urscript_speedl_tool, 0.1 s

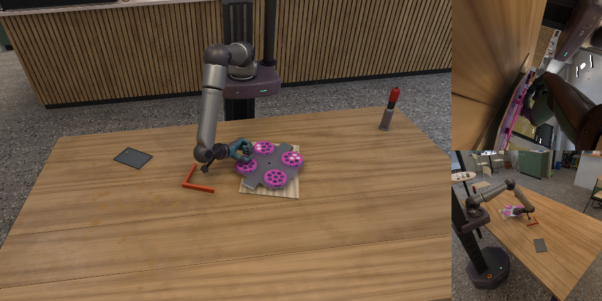R 77 833 990, 89 44 -12, 13 0 99, 0, tips 18 39 106, 19 51 108, 6 43 72, -10 41 64, -21 40 57. Base. Camera 877, -3 62 78, 100 4 0

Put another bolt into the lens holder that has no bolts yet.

speedl(in_tool([-0.018, 0.000, -0.009, 0.00, 0.00, 0.00]), a=5)
rq_move(255)
set_thumb([0.000, 0.000, 0.000])
set_index([0.000, 0.000, 0.000])
set_middle([0.000, 0.000, 0.000])
set_ring([0.000, 0.000, 0.000])
set_little([0.000, 0.000, 0.000])
set_base([0.000, 0.000, 0.00])
